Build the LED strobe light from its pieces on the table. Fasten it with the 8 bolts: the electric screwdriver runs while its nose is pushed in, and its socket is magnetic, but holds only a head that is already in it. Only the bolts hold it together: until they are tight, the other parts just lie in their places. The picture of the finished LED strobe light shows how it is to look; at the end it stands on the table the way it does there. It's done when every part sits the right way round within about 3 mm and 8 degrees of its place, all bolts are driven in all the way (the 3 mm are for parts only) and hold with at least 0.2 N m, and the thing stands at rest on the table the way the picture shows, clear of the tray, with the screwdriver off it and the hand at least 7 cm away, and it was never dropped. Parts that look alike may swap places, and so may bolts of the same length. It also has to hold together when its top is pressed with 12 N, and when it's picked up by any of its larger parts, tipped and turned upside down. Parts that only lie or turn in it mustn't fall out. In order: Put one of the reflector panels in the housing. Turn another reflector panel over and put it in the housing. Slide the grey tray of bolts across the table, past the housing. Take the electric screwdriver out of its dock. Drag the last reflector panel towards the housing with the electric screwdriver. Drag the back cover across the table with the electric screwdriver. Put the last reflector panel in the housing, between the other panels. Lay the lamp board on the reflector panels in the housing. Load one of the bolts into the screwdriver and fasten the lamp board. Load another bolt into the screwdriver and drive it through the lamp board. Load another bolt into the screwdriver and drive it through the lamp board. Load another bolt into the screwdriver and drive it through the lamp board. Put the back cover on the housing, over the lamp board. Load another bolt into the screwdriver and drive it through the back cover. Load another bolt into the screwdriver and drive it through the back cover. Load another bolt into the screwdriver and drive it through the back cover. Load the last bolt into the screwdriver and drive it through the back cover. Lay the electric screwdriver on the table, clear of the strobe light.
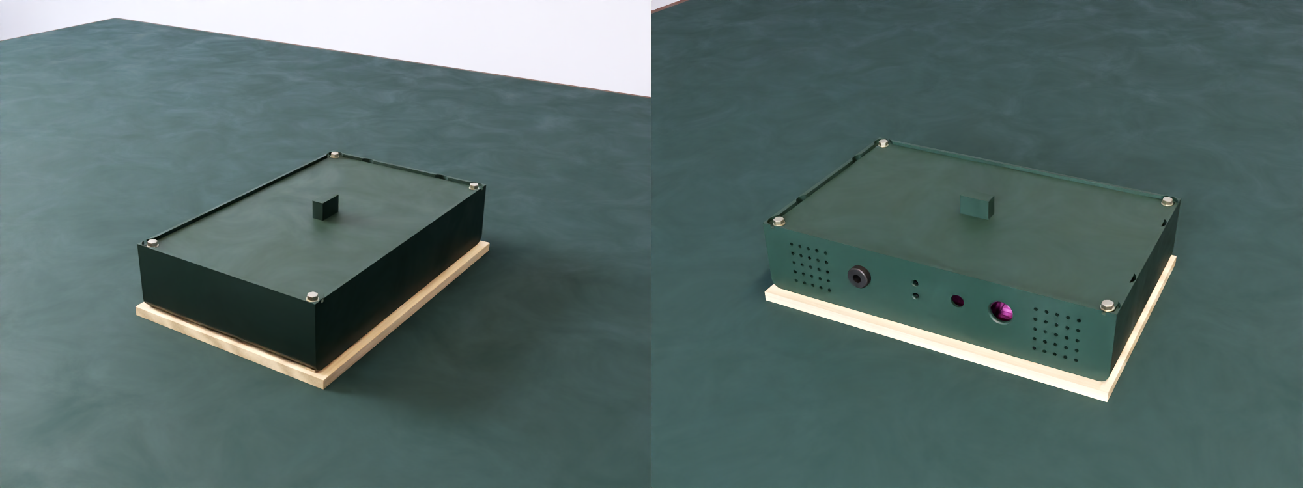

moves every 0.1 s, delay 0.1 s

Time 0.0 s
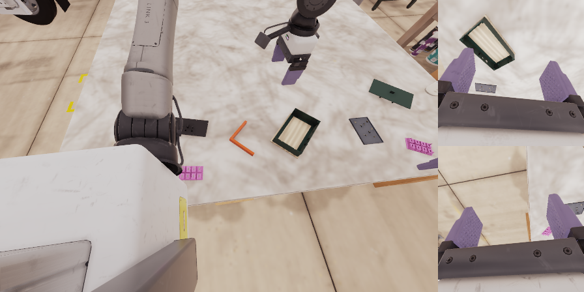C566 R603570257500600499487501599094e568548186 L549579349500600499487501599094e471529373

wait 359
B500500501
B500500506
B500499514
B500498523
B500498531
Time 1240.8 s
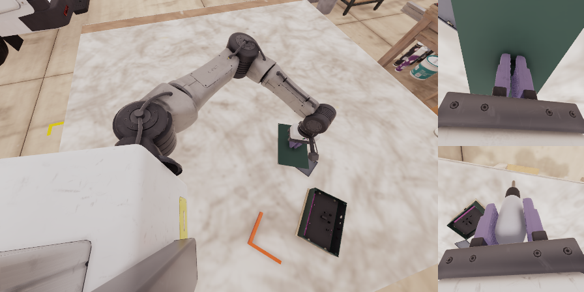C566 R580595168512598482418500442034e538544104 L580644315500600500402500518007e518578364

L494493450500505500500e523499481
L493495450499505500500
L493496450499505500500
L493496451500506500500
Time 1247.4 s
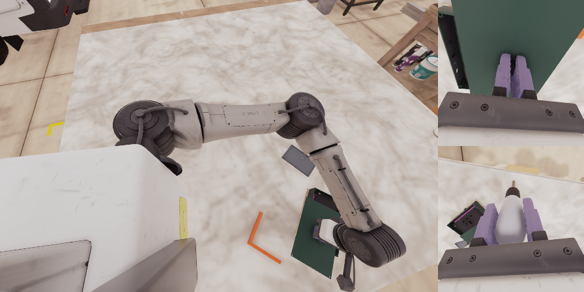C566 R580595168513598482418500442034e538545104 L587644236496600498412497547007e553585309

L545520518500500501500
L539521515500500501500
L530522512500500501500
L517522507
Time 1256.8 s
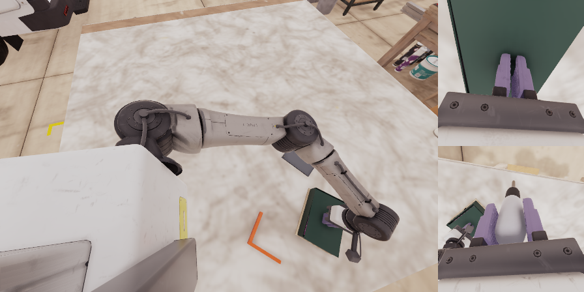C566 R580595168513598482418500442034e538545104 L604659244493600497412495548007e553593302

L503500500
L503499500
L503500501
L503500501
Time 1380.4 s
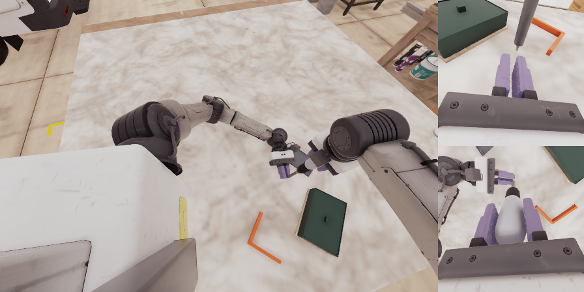C566 R573601284519598509541500409034e565547199 L571657283510514402401499490008e491630353

hold
hold
hold
hold
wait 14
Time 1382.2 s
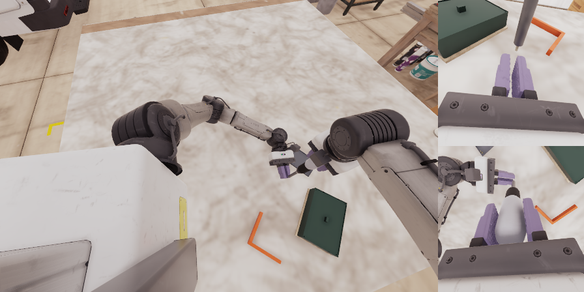C566 R573601284519598509541500409034e565547199 L571657283510514402401499490008e491630353

hold
hold
hold
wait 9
R501499499
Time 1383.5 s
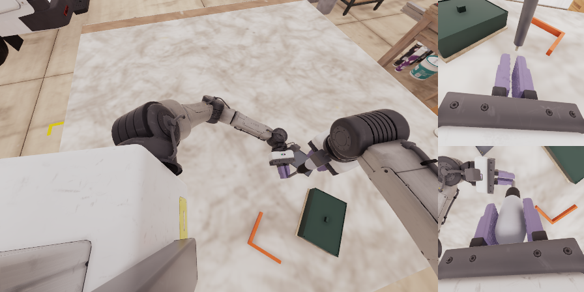C566 R573601284519598509541500409034e565547199 L571657283510514402401499490008e491630353

R504500494500503500500e501496496
R508500487500507500500
R514500477500513500500
R519501468500519500500 L501500498
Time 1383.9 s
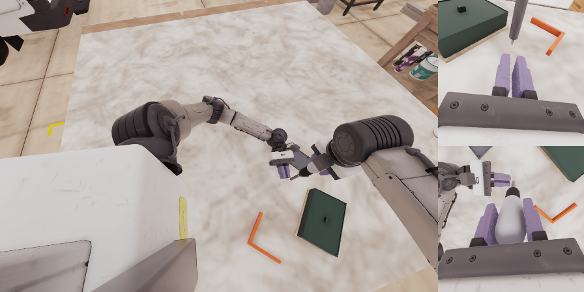C565 R575602280520598507535500406034e565546197 L571657283510515402401499490008e491630353

R522501462500523500500e505495471 L504498495502500500500
R524501459500525500500 L510497491505500500500
R525501457500526500500 L518495483509500501500
R525502457500526500500 L525494476513500501500
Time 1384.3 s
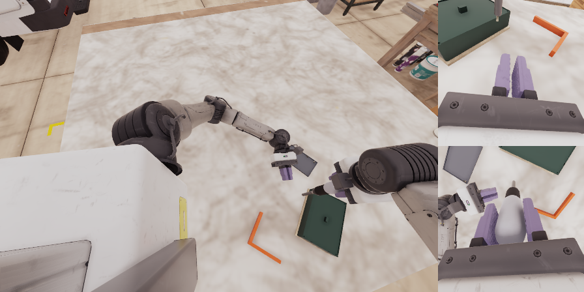C566 R585603263521598500500500400034e568545185 L573657281510519402401499490008e493630352

R524502458499525500500e501497471 L530492470516500501500
R524502459499525500500 L532492469518500502500
R525501459500525500500 L533491469518500502500
R525501458500526500500e499500473 L533491469518500502500
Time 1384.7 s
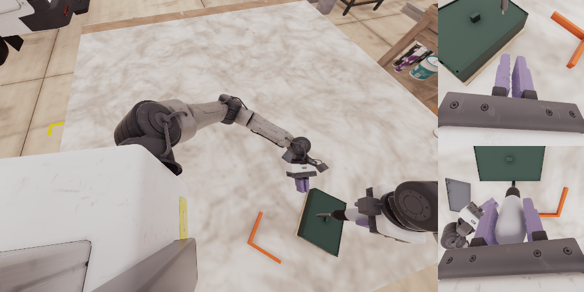C566 R595604245520598492463500407034e569545172 L586653268509542410401499490008e509624348

R525501456500526500500 L532491468518500501500
R524501456500525500500 L531491469518500501500
R524503457500525500500e497501476 L531491470518499502500
R522505461500523500500 L531491472517499502500
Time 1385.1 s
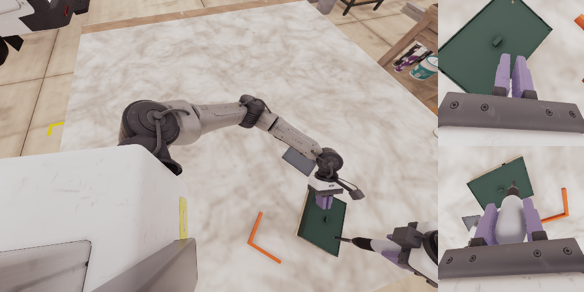C566 R605605226515598485431500428034e568546160 L599649254507564424400500490008e528614338

R516510473500516500500 L526492477514500501500
R508515485499508500500 L518494483511500500500
R502511495 L509497491506500500500
R500505499500501500500 L504499497502500500500
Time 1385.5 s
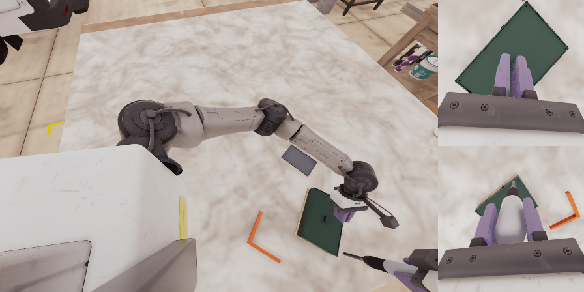C566 R611610215512598482418500443034e568549154 L609646245506578438401500490008e542604323

L502500500501500500500
hold
hold
hold
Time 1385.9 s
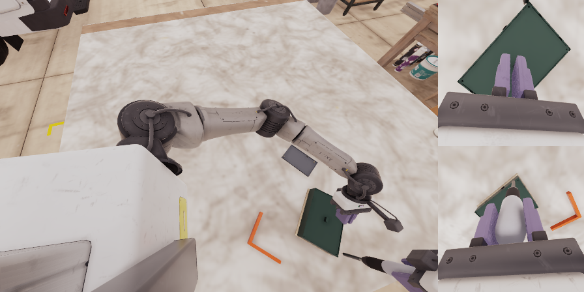C566 R611611215512598482417500444034e568549154 L610646244506579438401500490008e543604322

hold
hold
hold
hold
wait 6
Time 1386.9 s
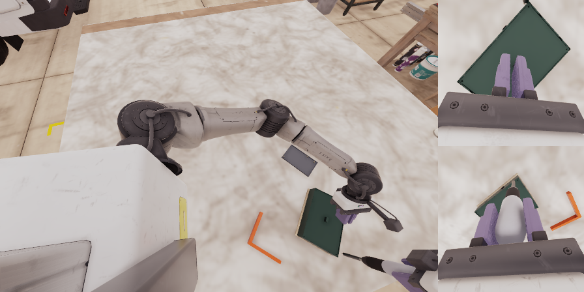C566 R610611215512598482417500444034e568549154 L610646245506578438401500490008e543604322

hold
hold
hold
hold
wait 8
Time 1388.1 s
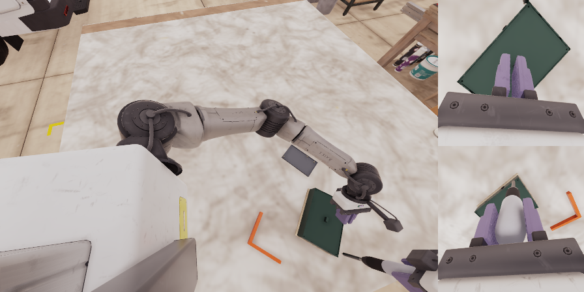C566 R610611215512598482417500444034e568549154 L610646245506578438401500490008e543604322

hold
hold
hold
hold
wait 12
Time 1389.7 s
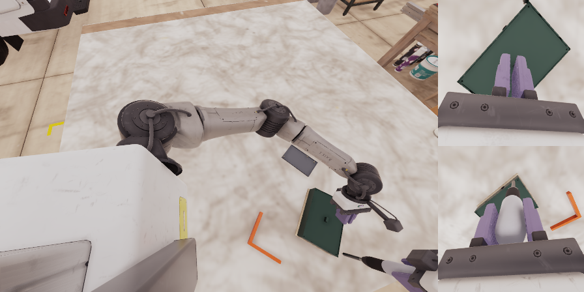C566 R610611215512598482417500444034e568549154 L610646245506578438401500490008e543604322

hold
hold
hold
hold
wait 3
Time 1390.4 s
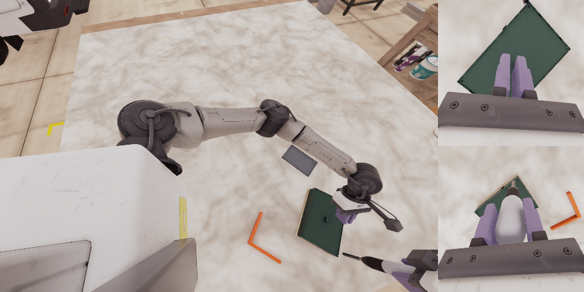C566 R610611215512598482417500444034e568549154 L610646245506578438401500490008e543604322

hold
hold
hold
hold
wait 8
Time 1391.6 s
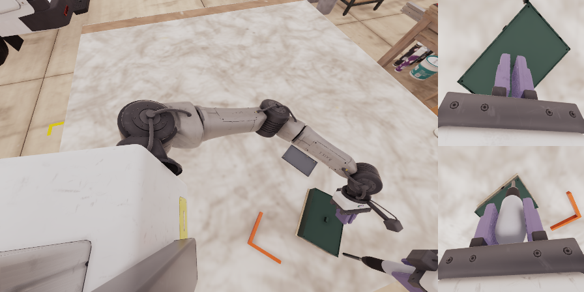C566 R610611215512598482417500444034e568549154 L610646245506578438401500490008e543604322

hold
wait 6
R500499500 L500500499
R496501498 L500501497
R493503495 L501504493
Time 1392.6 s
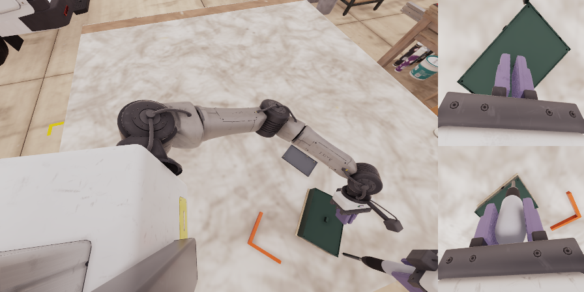C566 R610611215512598482417500444034e568549154 L610646244506579438401500490008e543604322

R493505495 L501508487
R495506497 L502511482
R498505499 L502515480
R500503500 L502519482
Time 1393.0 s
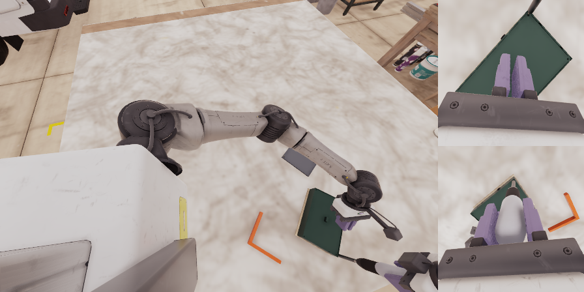C566 R608614214512598482417500444034e567550151 L610650238506578438401500490008e544606318

R500502500 L502520488
R500502500 L502517495
R501502501 L501511499
R501503501 L500505500
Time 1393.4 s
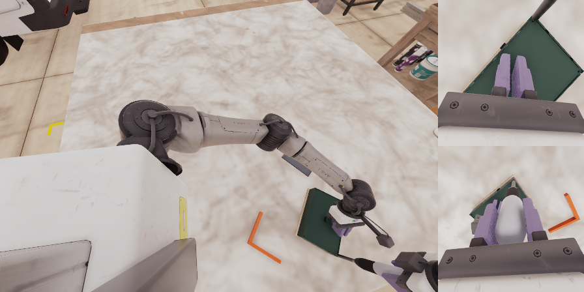C566 R608615214512598482417499444034e567551151 L611658234506578438401500490008e544609311

hold
R499503500
hold
hold
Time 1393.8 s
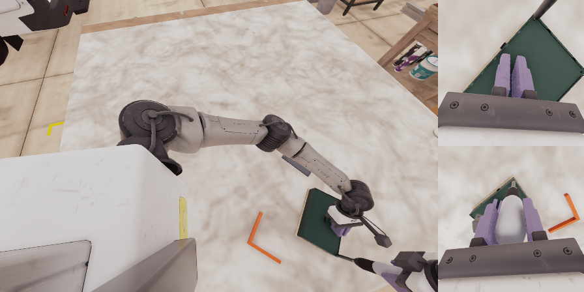C566 R608615214512598481417499444034e568551152 L611658234506578438401500490008e544610311

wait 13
R500500501
R500497501
R500499500
R500501500 L500500500
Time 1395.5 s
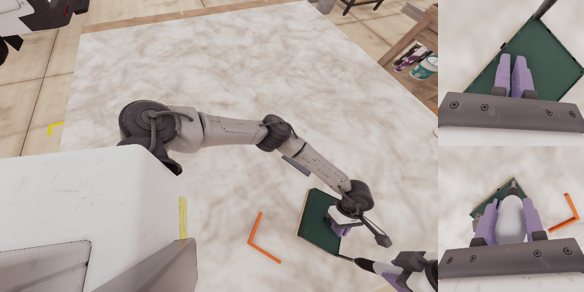C566 R608615214512598482417499444034e568551152 L611658234506578438401500490008e544610311

hold
R501500499
R501499499e499496500
hold
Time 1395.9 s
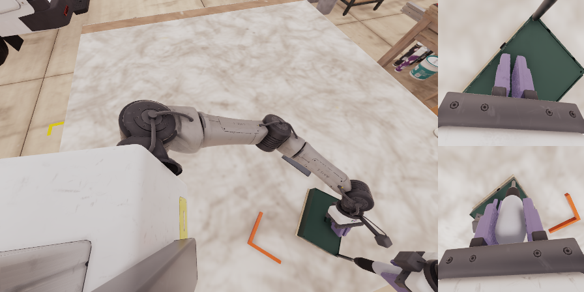C566 R608615214512598482417500444034e568551151 L611658234506578438401500490008e544610311

hold
hold
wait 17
R500500500
R500501500
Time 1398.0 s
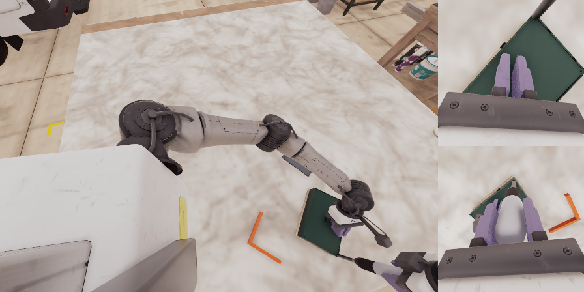C566 R608615214512598482417500444034e567550152 L611658234506579438401500490008e544610311

hold
hold
hold
R500499500
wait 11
R500500500
R500502500
R500503500
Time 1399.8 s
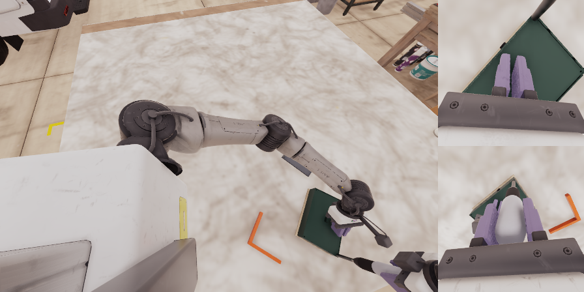C566 R608616214512598482417500444034e568550152 L611658234506579438401500490008e544610311

R500505500
R500506500
hold
R500505499
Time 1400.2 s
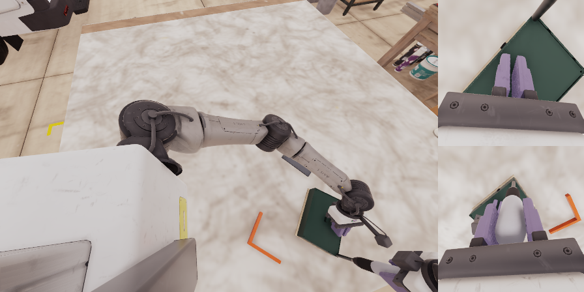C566 R608616214512598482417499444034e568551152 L611658234506578438401500490008e544610311

hold
R499505500
hold
hold
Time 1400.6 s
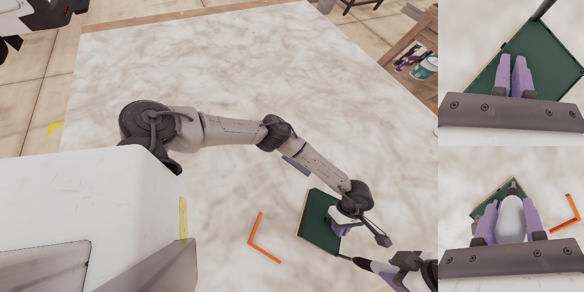C566 R608617214512598482417499444034e568551152 L611658234506578438401500490008e544610311

hold
hold
R499505499
hold
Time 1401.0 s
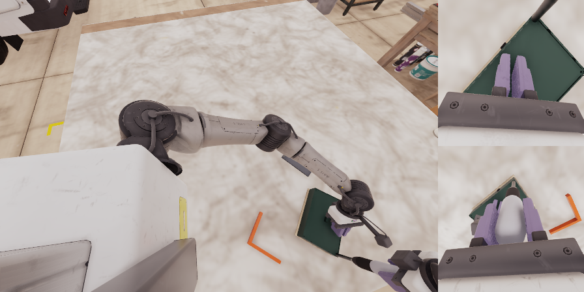C566 R608617214512598482417499444034e568551152 L611658234506578438401500490008e544610311

R500505499 L499501500
hold
L499502500
R499505500
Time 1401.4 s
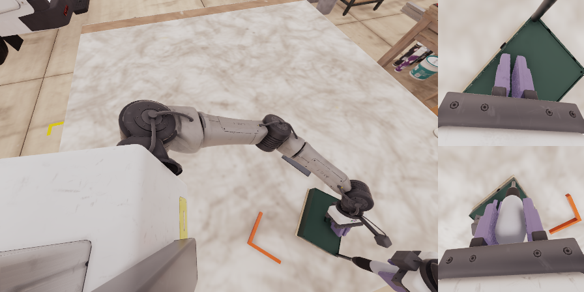C566 R608617214512598482417499444034e568551152 L611658234506578438401500490008e544610311

L499502500
hold
R499505499 L500502500
hold
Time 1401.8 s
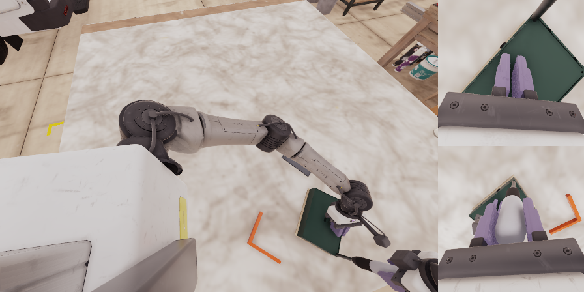C566 R608617214512598482417499444034e568551152 L611659234506578438401500490008e544610311

L499501499
L499501500
R500506500 L499502500
L500502500
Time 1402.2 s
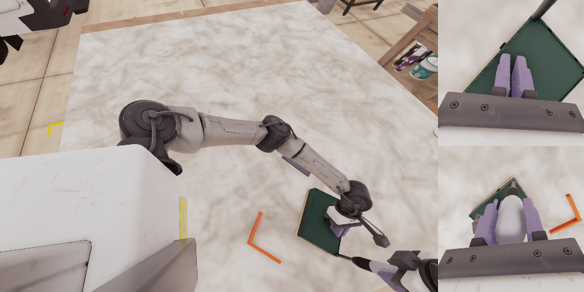C566 R608617214512598482417500444034e568551152 L611660234506578438401500490008e544610311

R499505499 L500502500
R499505499
L499503500
hold
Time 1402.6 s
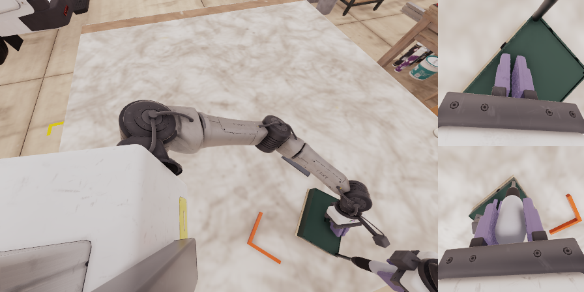C566 R608618214512598482417499444034e568552152 L611660234506578438401500490008e544610311

hold
R499506499
hold
R499505499
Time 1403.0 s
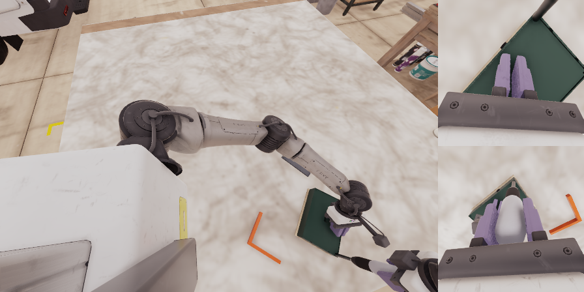C566 R608618214512598482417499444034e568552152 L611660234506578438401500490008e544610311

hold
hold
hold
hold
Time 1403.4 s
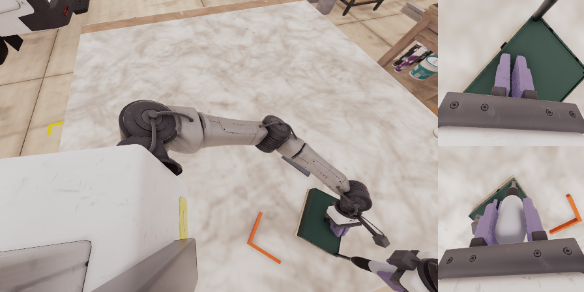C566 R608618214512598482417499444034e568552152 L611660234506578438401500490008e544610311

hold
hold
hold
hold
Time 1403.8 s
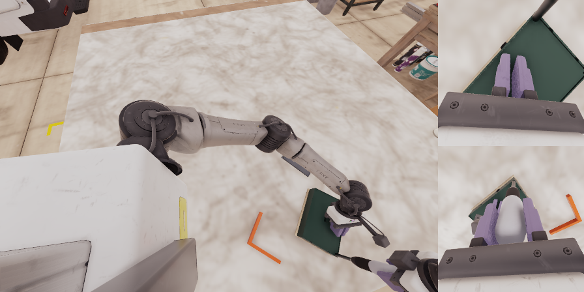C566 R608618214512598482417499444034e568552152 L611660234506578438401500490008e544610311

hold
hold
hold
hold
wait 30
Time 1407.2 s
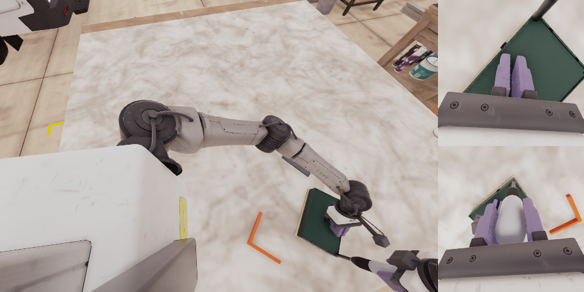C566 R608618214512598482417499444034e568552152 L611660234506578438401500490008e544610311

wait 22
R499503500
R499501500
R499498500
R499496499
